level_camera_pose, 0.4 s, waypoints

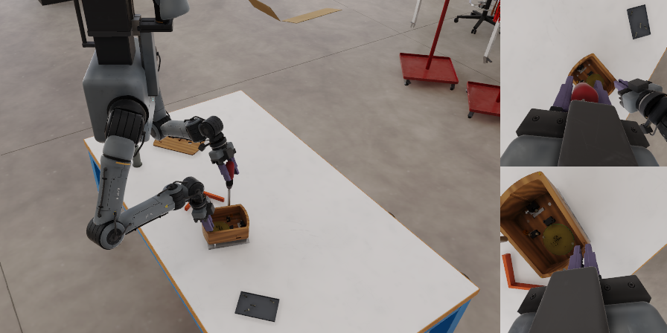R -124 1394 1292, 28 96 -3, -15 1 -99, 8. L -42 1229 1418, 36 89 -28, -63 1 -78, 39. Base. Camera 2277, 2 64 77, 100 -3 0
R469849573528596497485501401008 L490807605536589472437501422039 B500500500

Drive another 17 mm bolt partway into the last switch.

R475847564526596490454504411009 L490806605536589472438501422000
